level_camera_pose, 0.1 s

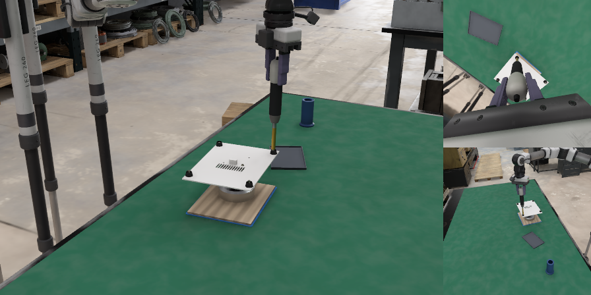R 123 379 1264, -1 100 -1, 54 0 -84, 34. Base. Camera 670, 0 40 92, 100 1 0
R531595566499600499554500416034 B500500500

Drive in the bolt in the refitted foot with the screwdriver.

R531595566500600500554500416025
